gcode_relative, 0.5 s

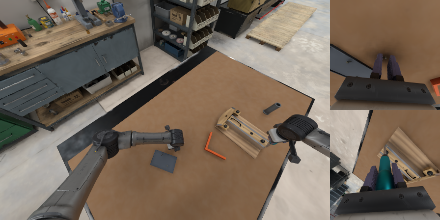R 376 -549 224, 1 -41 -91, -1 91 -41, 34. L 387 -59 26, 0 0 -100, 29 -96 0, 16. Base. Head 0 60. Camera 227 0 764, 50 0 -87, 0 -100 0

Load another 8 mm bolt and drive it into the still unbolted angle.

T1 G91 G1 X0.0 Y0.0 Z0.0 A0.0 B0.0 C0.0 S0.0
T2 G91 G1 X-5.9 Y9.0 Z1.0 A0.0 B-0.2 C-40.0 S16.4
